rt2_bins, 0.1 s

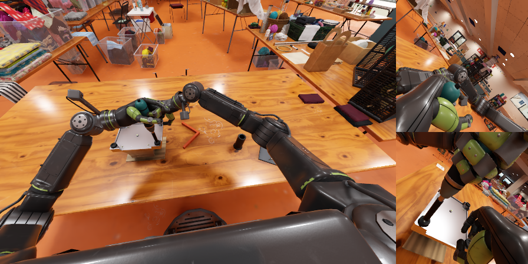R 511 102 165, 4 25 -97, 16 95 25, 5, tips 18 33 107, 18 62 108, 7 43 74, -10 40 66, -21 39 59. L 398 62 328, -50 -86 0, -86 50 -3, 20, tips 15 -23 124, 15 -71 125, 6 -44 74, -9 -37 71, -22 -33 68. Base. Head -8 52. Camera 98 -9 610, 61 -8 -79, -14 -99 0

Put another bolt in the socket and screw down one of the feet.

0 128 128 128 128 128 128 241 128 128 128 128 128 128 128 128 128 128 128 128 128 128 128 128 128 127 128 128 128 202 128 128 128 128 128 128 128 128 128 128 128 128 128 128 128 128 128 128 128 128
